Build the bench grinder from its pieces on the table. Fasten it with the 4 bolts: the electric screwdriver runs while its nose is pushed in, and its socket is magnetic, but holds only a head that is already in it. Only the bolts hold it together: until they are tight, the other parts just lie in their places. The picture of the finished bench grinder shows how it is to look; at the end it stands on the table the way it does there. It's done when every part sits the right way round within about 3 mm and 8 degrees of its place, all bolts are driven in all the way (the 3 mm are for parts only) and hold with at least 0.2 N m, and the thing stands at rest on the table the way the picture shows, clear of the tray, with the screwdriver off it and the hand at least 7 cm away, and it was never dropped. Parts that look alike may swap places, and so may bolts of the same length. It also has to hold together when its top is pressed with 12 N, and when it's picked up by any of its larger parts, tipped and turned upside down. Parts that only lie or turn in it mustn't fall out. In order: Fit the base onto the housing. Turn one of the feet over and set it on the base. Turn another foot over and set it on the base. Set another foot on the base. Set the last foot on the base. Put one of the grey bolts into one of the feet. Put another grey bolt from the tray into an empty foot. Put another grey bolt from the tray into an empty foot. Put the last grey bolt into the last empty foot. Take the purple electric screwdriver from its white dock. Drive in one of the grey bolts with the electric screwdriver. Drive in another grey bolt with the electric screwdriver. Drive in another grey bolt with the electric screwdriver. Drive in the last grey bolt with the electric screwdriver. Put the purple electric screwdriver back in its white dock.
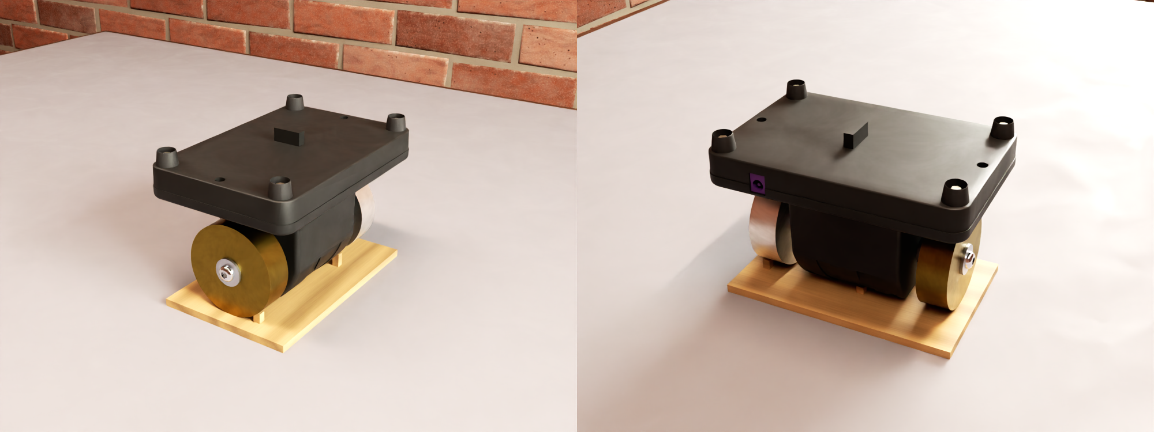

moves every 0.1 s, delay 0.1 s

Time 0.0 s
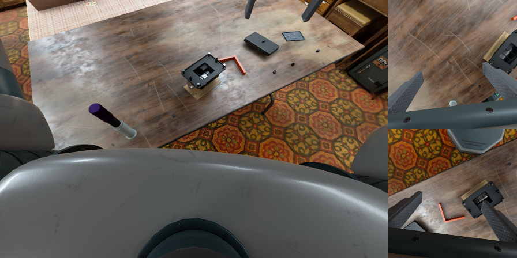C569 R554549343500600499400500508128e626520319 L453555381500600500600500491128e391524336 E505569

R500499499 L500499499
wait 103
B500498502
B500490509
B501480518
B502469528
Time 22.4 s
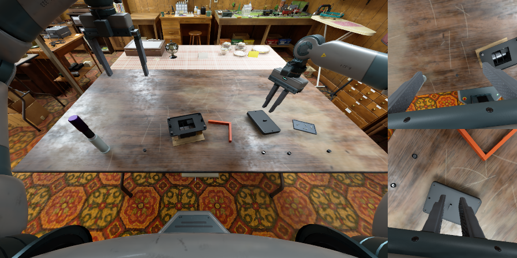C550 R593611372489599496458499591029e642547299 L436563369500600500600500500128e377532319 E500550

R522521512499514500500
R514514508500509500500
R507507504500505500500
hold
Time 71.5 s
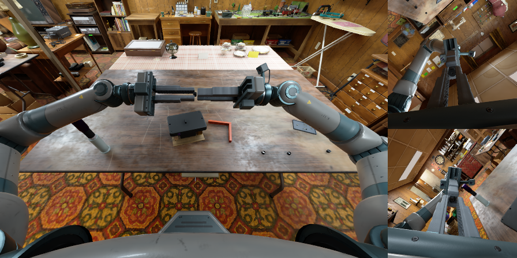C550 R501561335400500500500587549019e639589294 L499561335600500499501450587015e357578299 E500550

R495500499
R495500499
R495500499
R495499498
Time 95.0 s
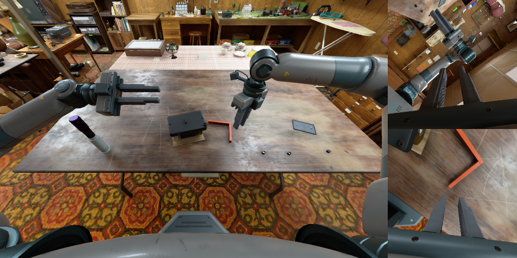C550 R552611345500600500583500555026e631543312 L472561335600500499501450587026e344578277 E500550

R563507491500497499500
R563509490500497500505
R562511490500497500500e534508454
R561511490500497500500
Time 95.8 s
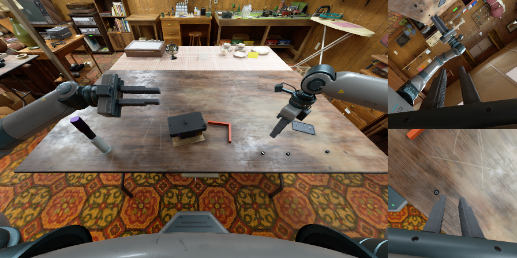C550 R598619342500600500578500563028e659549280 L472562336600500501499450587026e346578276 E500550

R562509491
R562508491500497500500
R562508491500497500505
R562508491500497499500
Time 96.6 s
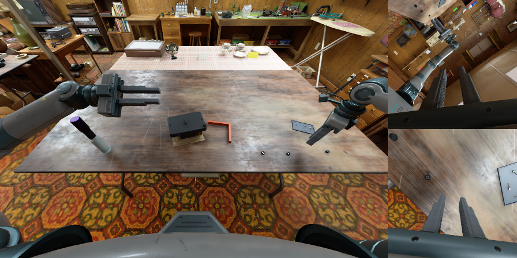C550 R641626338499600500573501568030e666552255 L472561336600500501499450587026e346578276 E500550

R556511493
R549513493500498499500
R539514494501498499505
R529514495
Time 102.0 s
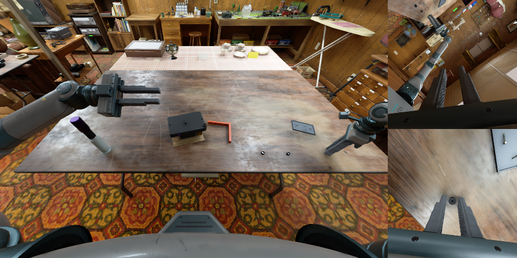C550 R667643335500600500570500571019e667554252 L472561336600500501499450587026e346578276 E500550

hold
hold
R499497499
R499491498500500500494
R500484498500500500504
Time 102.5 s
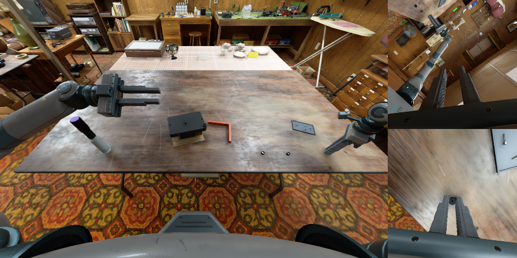C550 R667642335500600500570500571015e667554252 L472561336600500501499450587026e346578276 E500550

R500480498
R500480499
R500486499
hold
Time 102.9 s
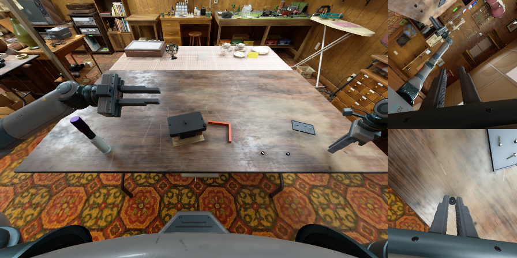C550 R667636335500600500570500571015e667553251 L472561336600500501499450587026e346578276 E500550

hold
hold
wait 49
R498497500 L505499499503500500500
R496495500501500501500 L517499500507500500500
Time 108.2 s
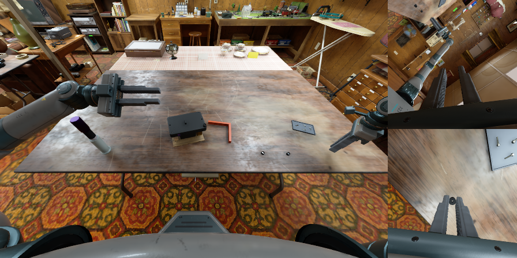C550 R667636335500600499570500571015e667553251 L472561336600500501499450587026e346578276 E500550

R491492500501500503500 L533499500513500500504
R483488500500500505500 L548499499519500500500
R471484500500500508500 L553499498519500500497
R458480500500500511500 L545498497515500500500
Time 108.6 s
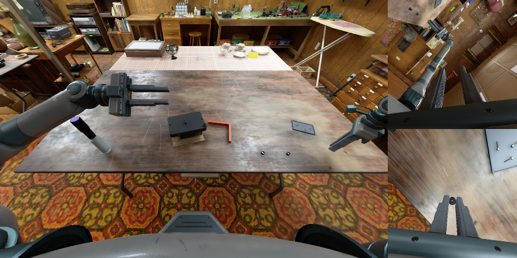C550 R664633335497600500570502571015e667553250 L485561337600500501499437577030e353582287 E500550

R448477500500500513500 L530499497
R440475499500500515500 L515499497
R435474499500500517500 L505499498501500500500
R434474500500500518500 Le501498502
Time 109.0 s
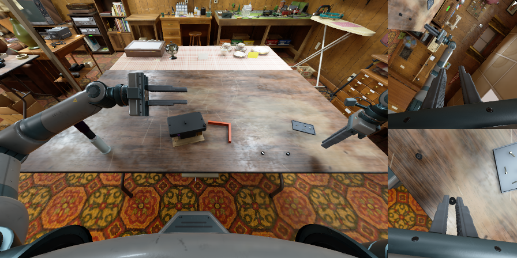C550 R652627333484599500571511570015e669553248 L498562338600500499501430571027e359583297 E500550

R434474501500500518500
R434473502500500518500
R433473501500500518500
R433473501500499519500
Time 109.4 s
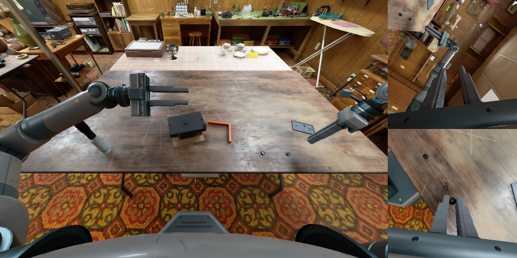C550 R624617335462593500565527571015e667552252 L495562336600500501500429571027e357583293 E500550

R433472502500500519500
R433471502500500519500
R433470501500500518500
R433471500500500518500
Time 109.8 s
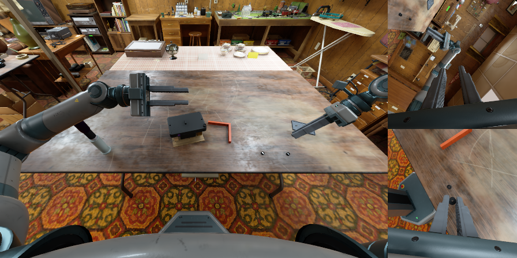C550 R601608336443582499558540571015e666552256 L495562336600500501500429571027e357583293 E500550

R434471499500500518500e497499514
R435471499500500518500
R436471500501500518500
R435471500501500518500
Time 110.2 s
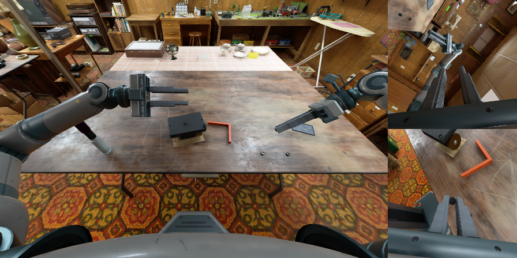C550 R579599335428569499548552571015e665553260 L495562336600500501500429571027e357583293 E500550

R435470501500501519500e495503522
R434469502500501519500
R434469503500500518500
R435470503501500518500
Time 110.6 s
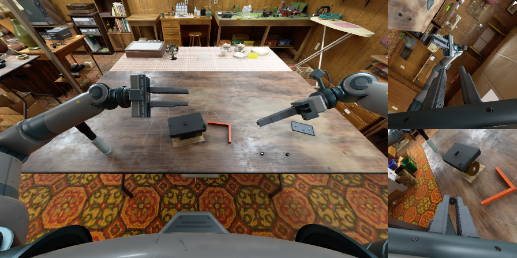C550 R559591335416555499538560570015e664554266 L495563336600500501500429571027e357583293 E500550

R436471503501500518500e488507534
R437470503500501518500
R438469502500501518500
R438469502500501518500
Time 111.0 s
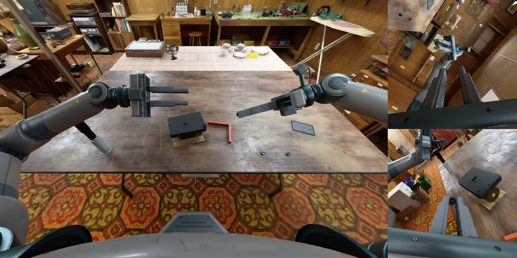C550 R534579336406534498523567570015e659557280 L495562336600500501500429571027e357583293 E500550

R440469501501501518500
R441470500501501518500
R445472499500501517500
R452476499500500514500
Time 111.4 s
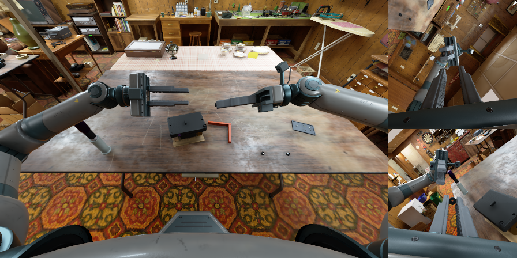C550 R516569336401517499511570570015e653561290 L495562336600500501500429571027e357583293 E500550

R462481499500500511500
R474486500500500508500
R484491499500501506500
R492495499
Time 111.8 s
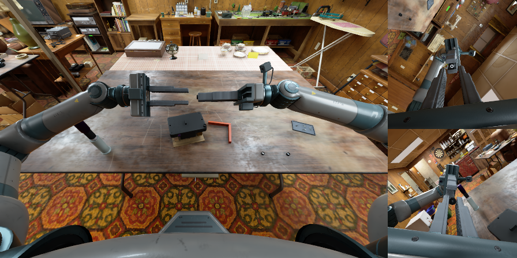C550 R501562336400502499500571570015e645569300 L495562336600500501500429571027e357583293 E500550

hold
R499499499
hold
hold
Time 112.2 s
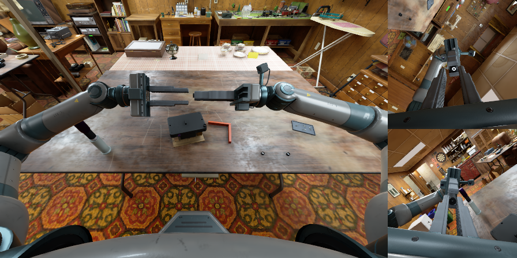C550 R500561336400500500500571570015e644570301 L495562336600500501500429571027e357583293 E500550

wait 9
L500499499500500500492
L501499499
L502498499
L504498500
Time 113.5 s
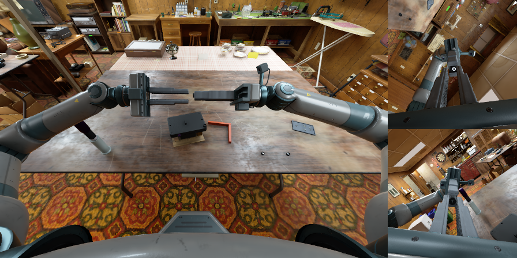C550 R500561336400500500500571570015e644570301 L495562336600500501500429571019e357583293 E500550

L505498500
L505498500
L505498500
L505498500
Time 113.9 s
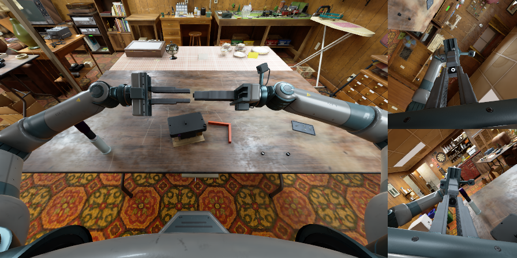C550 R500561336400500500500571570015e644570301 L497561336600500501500429571019e359582295 E500550

L505499499
L505499499
L505499499
L505499499
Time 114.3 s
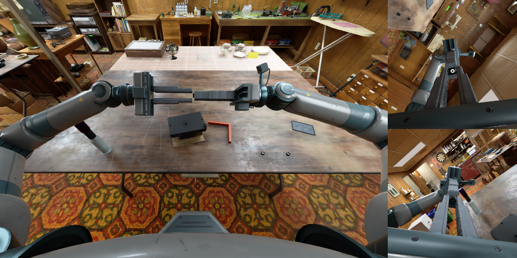C550 R500561336400500500500571570015e644570301 L499561337600500501500430571019e359582296 E500550

L505499499
L505499499
L505499499
L499499499
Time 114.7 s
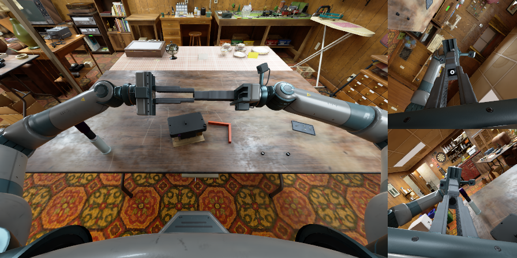C550 R500561336400500499499571570015e644570301 L500561337600500501500429571019e360582297 E500550

hold
hold
hold
hold
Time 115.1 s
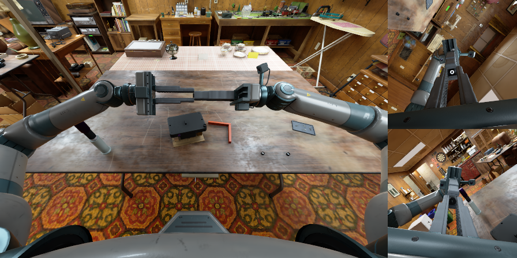C550 R500561336400500500500571570015e644570301 L500561337600500501500429571019e360582297 E500550

hold
L500499498500500500491
hold
L500499499
hold
L500499499500500500496
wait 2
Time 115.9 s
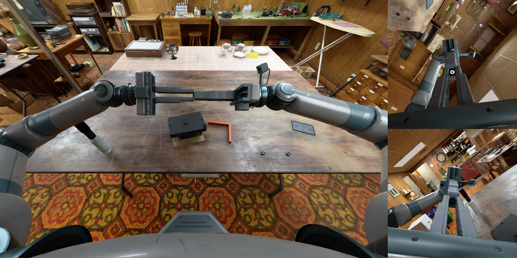C550 R500561336400500500499571570015e644570301 L500561337600501501500430571013e360582297 E500550

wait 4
R500499499500500500514
R500499499500500500511
hold
hold
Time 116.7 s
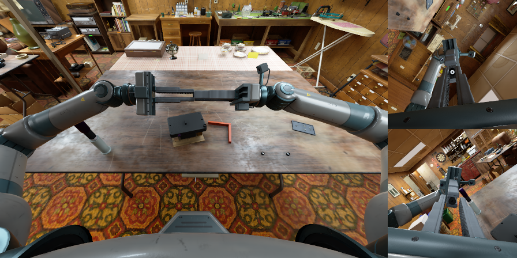C550 R500561336400500500499571570026e644570301 L500561337600501501500430571013e360582297 E500550

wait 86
R501500499 L499500499
R503500499 L497501500500500501500
R509501499500500499500 L494504502500500504500
R515504499500500497500 L492508504500500509500
R525509499500500494500 L490514507501500514500
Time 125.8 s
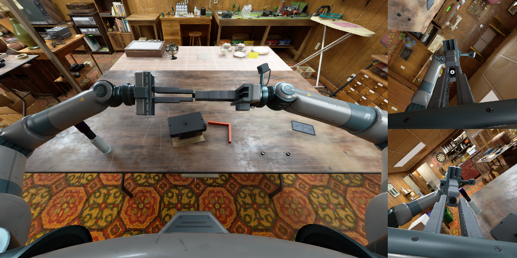C550 R502562336400500500500572570026e646569299 L498562337600503501502430571013e359580296 E500550

R533516498500500490504 L487520510501500520500
R542523498500500486500 L484527514500500526500
R548530497500500482497 L482531518500500531500
R553534497500500478500 L480534520500500534500
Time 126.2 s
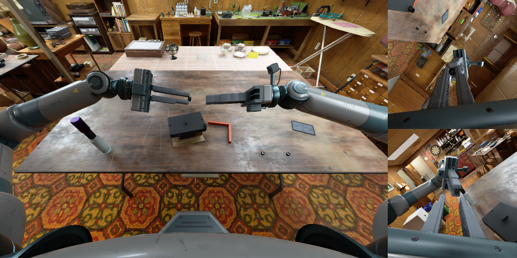C550 R511567336401510500507571570030e651565292 L495568340597522500515431571013e357570298 E500550

R555536496500500476500 L479535521501500535500e514452523
R557537496500500475500 L477534522501499536500
R558537496500499475500 L476533521501499536500
R559537496500499475500 L475532521501499536500
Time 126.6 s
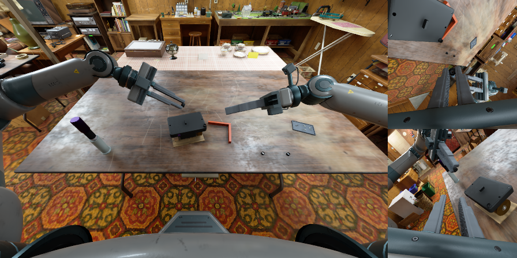C550 R532581335408539500528565570027e659555278 L487582349578563500544445571013e363551307 E500550

R559538495500500475505 L475532520501500535500
R558538495500500475500e507489482 L475531521501500535500
R559538495499500475500 L475530521501500535500
R560537496499500475500 L475528520501500534500
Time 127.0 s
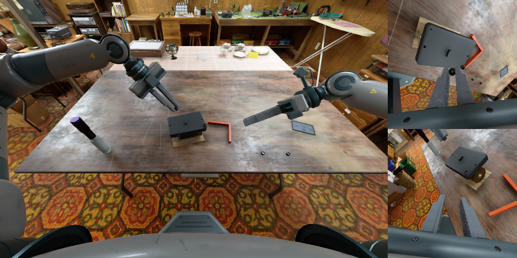C550 R553594334423563500545555571032e662551270 L478593356546589500562468571013e374540317 E500550

R561537496500500474500 L476527518501500532500
R560536495500499474500 L480524515500500527500
R560536495500499474500 L484520512500500522500
R560535495500500475503 L489516508500500516500
